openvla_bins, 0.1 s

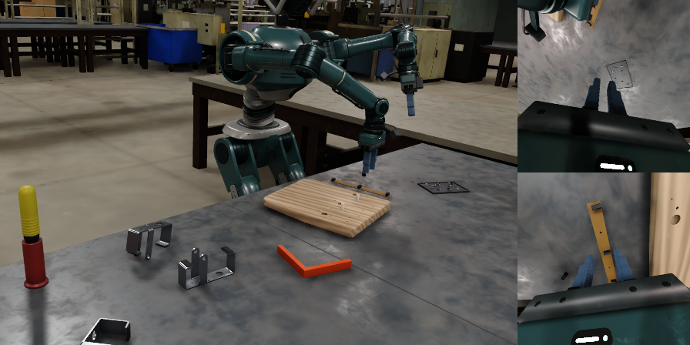R 371 -17 1671, -5 95 32, -59 23 -77, 36. L 520 -204 1690, 9 100 0, 35 -3 94, 15. Base. Camera 1353, 5 -94 -33

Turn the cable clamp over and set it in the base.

129 115 123 127 128 129 83 128 128 128 128 128 128 35 128 128 128
